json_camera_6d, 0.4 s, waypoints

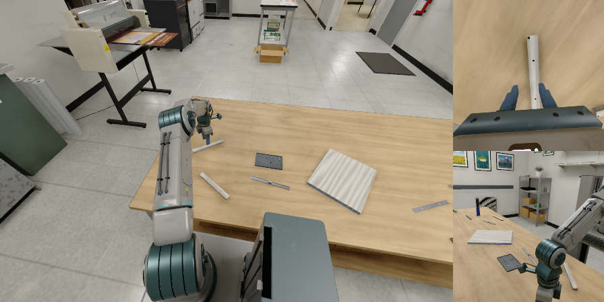R -119 -64 1064, -1 68 73, 47 64 -60, 42. Base. Head -80 47. Camera 780, 0 -68 -73
{"arm": {"position": [-0.119, -0.064, 1.064], "rotation": [0.880, -0.342, 0.328, 0.474, 0.645, -0.600], "gripper": 0.042}, "base": [0.000, 0.000, 0.000], "head": [-1.396, 0.816]}

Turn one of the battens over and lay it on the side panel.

{"arm": {"position": [-0.107, -0.040, 1.074], "rotation": [0.886, -0.331, 0.324, 0.463, 0.643, -0.610], "gripper": 0.042}, "base": [0.000, 0.000, 0.000], "head": [-1.389, 0.816]}
